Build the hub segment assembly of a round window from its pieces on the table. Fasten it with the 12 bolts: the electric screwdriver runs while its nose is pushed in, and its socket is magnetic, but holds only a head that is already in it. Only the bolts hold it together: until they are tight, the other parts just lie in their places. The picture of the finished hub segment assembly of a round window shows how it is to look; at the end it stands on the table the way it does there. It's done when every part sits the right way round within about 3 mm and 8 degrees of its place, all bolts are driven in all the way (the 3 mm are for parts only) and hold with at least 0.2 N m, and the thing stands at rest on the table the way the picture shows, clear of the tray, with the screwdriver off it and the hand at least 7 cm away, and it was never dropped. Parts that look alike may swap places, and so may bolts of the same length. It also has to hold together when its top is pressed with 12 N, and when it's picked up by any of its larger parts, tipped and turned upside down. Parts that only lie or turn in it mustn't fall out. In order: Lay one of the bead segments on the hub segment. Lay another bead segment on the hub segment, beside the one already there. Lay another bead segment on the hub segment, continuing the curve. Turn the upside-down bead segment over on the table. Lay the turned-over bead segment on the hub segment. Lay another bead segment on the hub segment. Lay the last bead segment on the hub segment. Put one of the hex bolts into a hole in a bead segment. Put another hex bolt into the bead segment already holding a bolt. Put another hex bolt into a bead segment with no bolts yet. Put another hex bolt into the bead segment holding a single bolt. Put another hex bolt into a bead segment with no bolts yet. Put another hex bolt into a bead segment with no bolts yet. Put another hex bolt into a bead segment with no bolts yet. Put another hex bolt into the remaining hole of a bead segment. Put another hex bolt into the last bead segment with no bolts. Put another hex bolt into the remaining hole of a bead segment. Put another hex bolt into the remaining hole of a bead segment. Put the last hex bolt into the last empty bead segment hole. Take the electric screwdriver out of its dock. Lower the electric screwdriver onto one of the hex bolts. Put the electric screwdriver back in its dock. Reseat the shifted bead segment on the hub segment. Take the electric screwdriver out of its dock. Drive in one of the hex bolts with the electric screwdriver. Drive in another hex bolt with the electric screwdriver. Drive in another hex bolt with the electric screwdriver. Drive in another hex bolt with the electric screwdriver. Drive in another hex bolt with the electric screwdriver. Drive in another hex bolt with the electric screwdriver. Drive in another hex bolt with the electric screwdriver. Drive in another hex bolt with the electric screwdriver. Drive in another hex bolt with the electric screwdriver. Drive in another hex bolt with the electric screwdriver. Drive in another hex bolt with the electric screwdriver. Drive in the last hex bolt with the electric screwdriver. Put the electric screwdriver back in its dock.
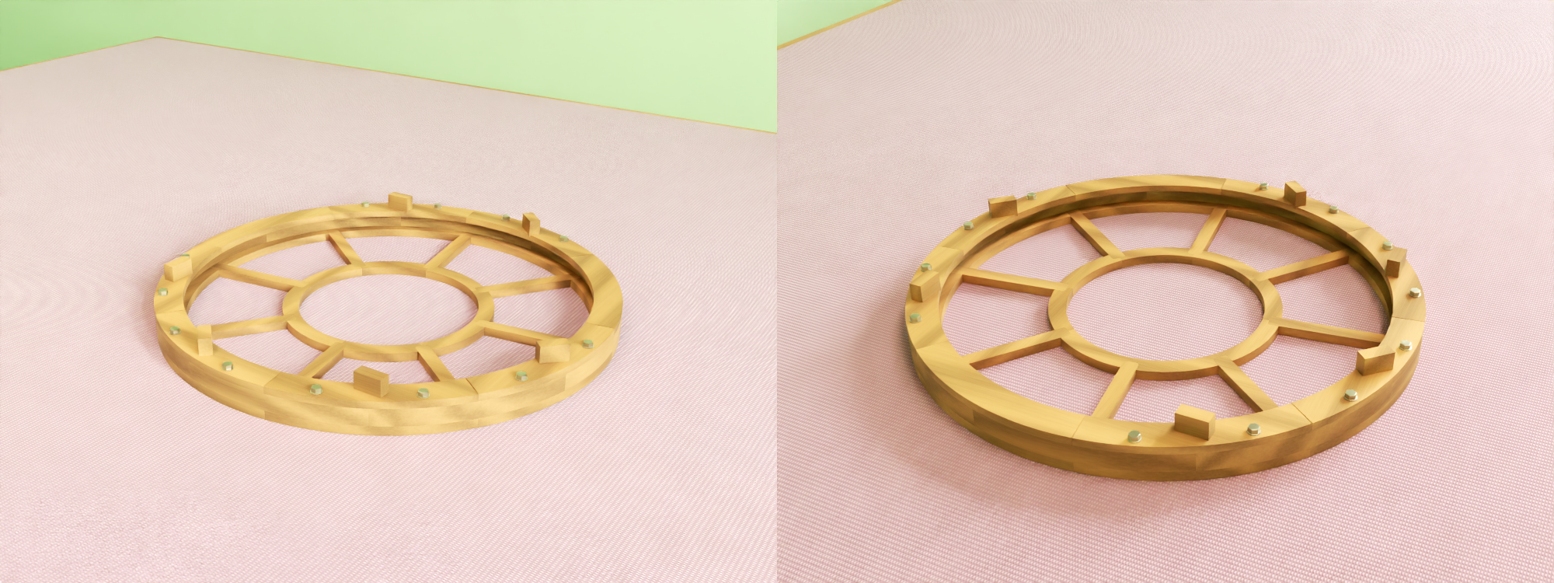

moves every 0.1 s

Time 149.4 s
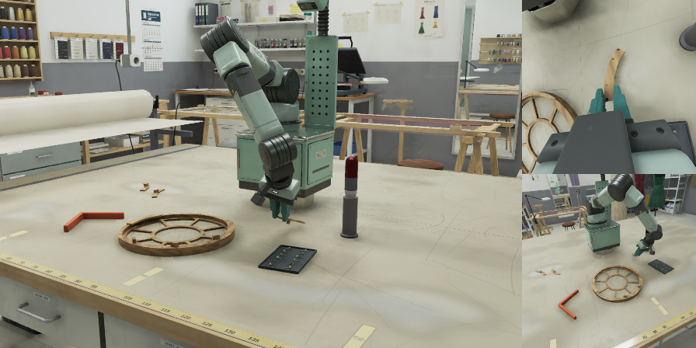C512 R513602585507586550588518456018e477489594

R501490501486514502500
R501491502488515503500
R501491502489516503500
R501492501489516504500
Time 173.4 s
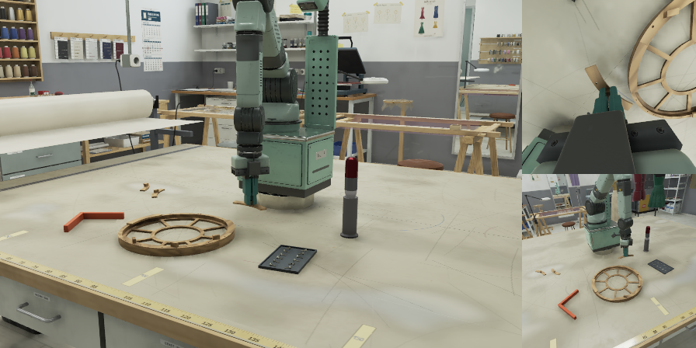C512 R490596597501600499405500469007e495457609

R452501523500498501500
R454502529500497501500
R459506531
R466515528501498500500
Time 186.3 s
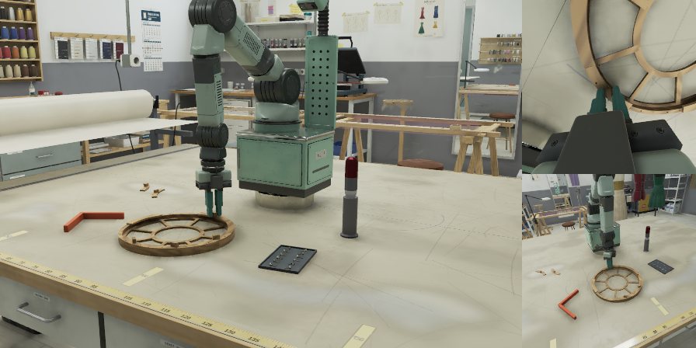C512 R466609613500600500406500465016e468469611

R496481505500501500500
R487477516500506500500
R478478530500510500506
R473483540500513500500
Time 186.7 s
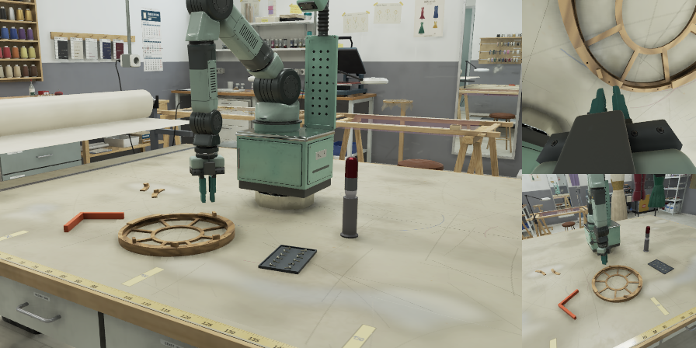C512 R459600621500600500403500475016e465461622

R472490544500514500505
R469494545500515500500
R468495545500515500500
R467495546500515500500
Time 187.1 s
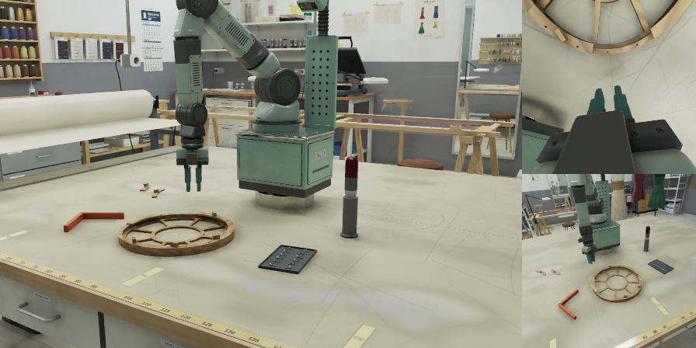C512 R446598640500600499400500496021e454458641

R468496546501515500504
R467497547501515500500
R466499547500515500505
R467500547500515500500
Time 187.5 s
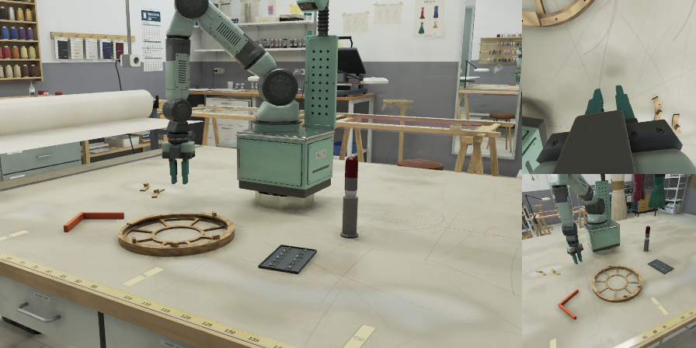C512 R433597660500600500402500518026e447457662

R468502547500515500500
R469503546500515500500e492508539
R467505548500516500500
R467507547501515500500
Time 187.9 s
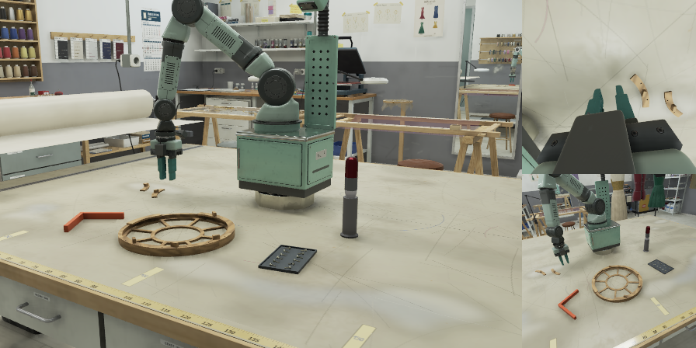C512 R419598680500600500408501539026e444461680

R467510546501515501500
R471514540500513501500
R474518537500512500500
R483518524500508500500
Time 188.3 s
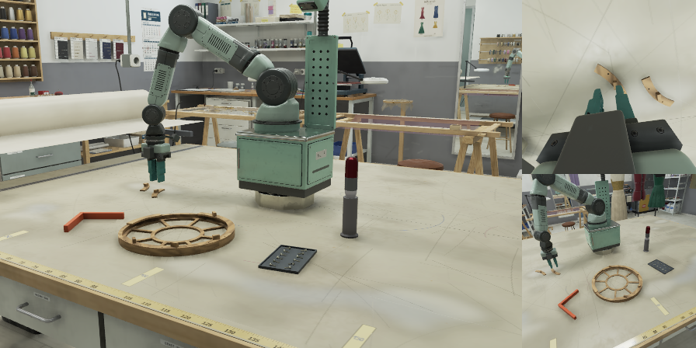C512 R408604696501600500417501555026e440469693

R492516512
R497510504500501501500
hold
hold
hold
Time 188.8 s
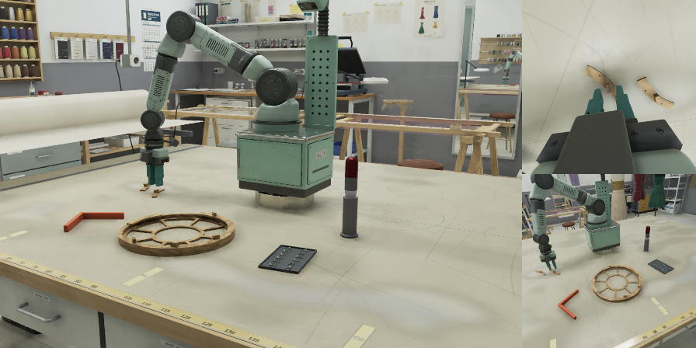C512 R407608698500600500418500557026e437474696

hold
R500500500
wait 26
R500500500500500500497
R500503500
R500506500501500500496
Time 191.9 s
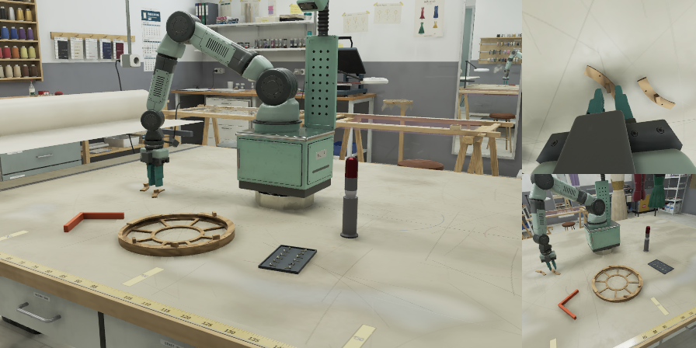C512 R407609698500600500418500557019e437474696

R500508500
R500508500
R500507499
R500506499
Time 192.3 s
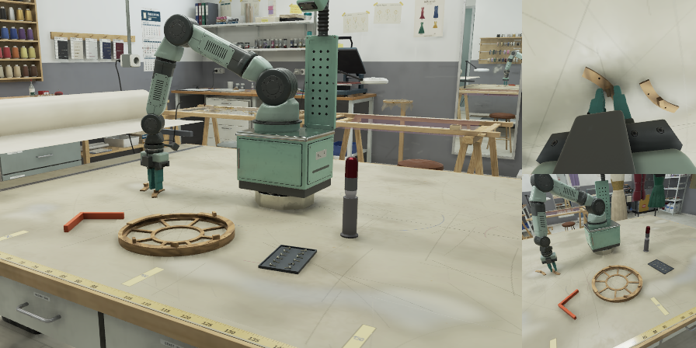C512 R407612698500600500418500557019e436476695

R500505499
R500505500500500500503
R500504500
R501503501500500500496
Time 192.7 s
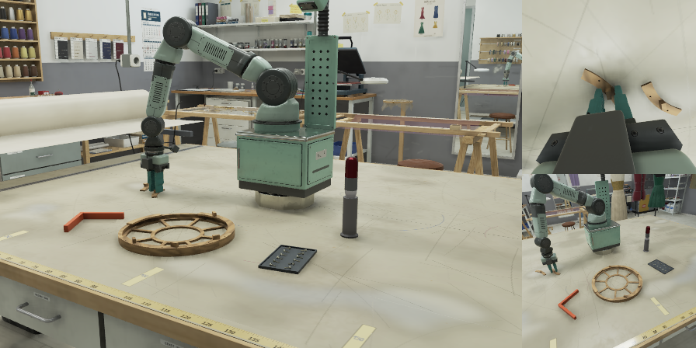C512 R407614698500600500418500557022e435478695

hold
hold
R500500500500500500483
hold
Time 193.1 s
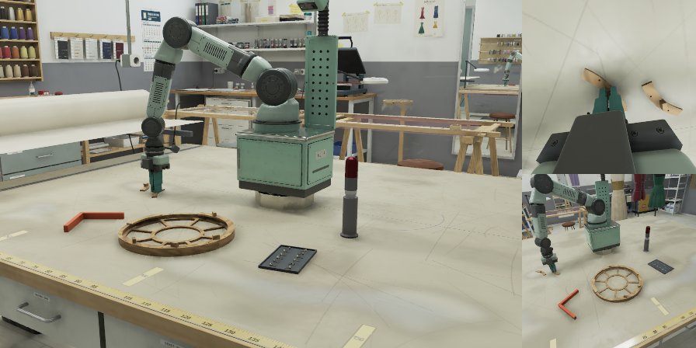C512 R407614698500600500418500557007e435478695

hold
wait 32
R500499499
R500492498
R500482495
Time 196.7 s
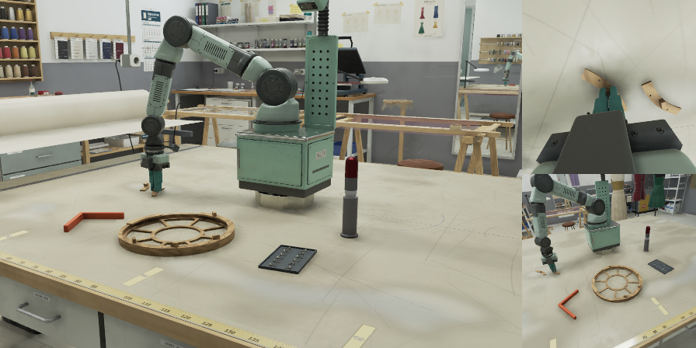C512 R407612697500600501418500557007e435477694

R499475483
R499472470500499500500
R500476459500498500500
R500482452
